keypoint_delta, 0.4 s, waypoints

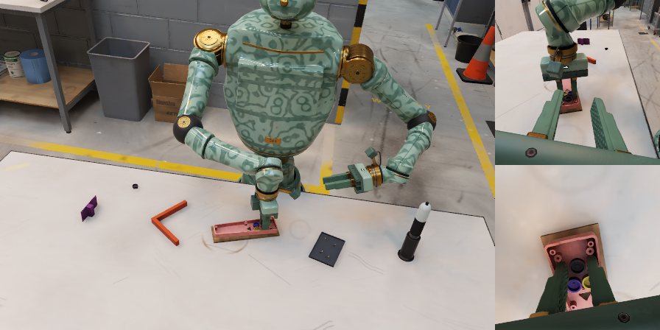R 97 954 944, 1 100 -1, 19 -1 -98, 24. L 281 815 986, -97 23 -5, 2 28 96, 35. Base. Camera 1739, 3 61 79, 100 -5 0

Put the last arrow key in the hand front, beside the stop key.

R500500500498501510501501490 L500499500500502499500502499 B500501500
